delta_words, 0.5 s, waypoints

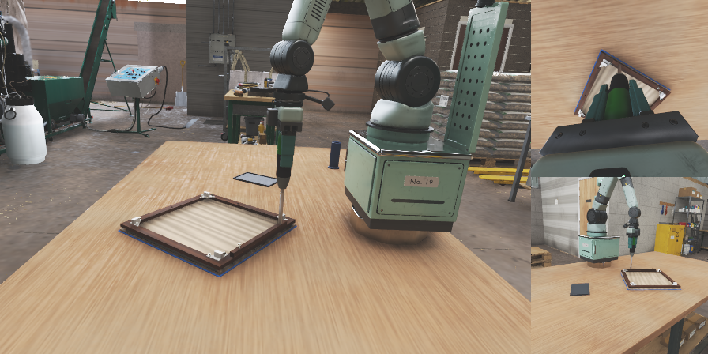R 56 204 819, 0 100 0, 11 0 -99, 35. Camera 396, 2 29 96, 100 -5 0

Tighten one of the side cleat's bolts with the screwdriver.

R right 1 down 1 near 1 tipaway 0 close 10
